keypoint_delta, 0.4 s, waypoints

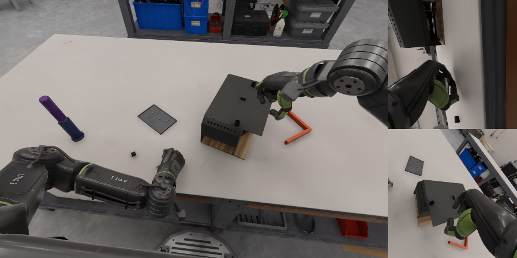R 196 356 336, 0 100 3, -40 -3 92, 15, tips 17 26 106, 17 67 108, 6 44 74, -10 40 66, -21 39 59. L -104 588 302, -53 64 55, -71 2 -70, 4, tips 18 -33 106, 18 -59 108, 6 -45 63, -10 -43 56, -22 -42 51. Base. Head 6 53. Camera 597, 0 80 60, 100 0 0

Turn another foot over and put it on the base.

R500500500502500496498499504t500500500i500500500m500500499r500500500l500500500 L502507499498494507492494500t500501500i500499500m500500501r500500500l501501500 B500500500
